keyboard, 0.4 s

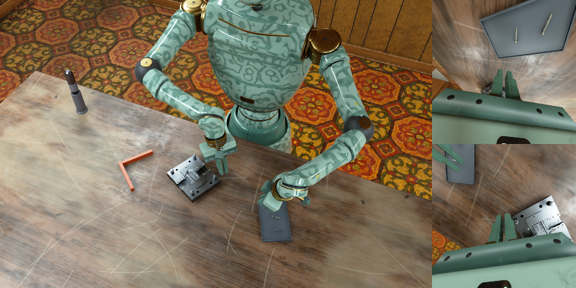R 4 1179 852, 16 96 -22, -93 7 -36, 6. L 132 1206 749, -35 89 30, -48 10 -87, 7. Base. Camera 1279, -1 77 63, 100 2 0

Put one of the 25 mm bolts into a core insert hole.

R> a34 f7 s1 i4 e29 j4 x6 L> d46 f14 s61 k17 q5 l26
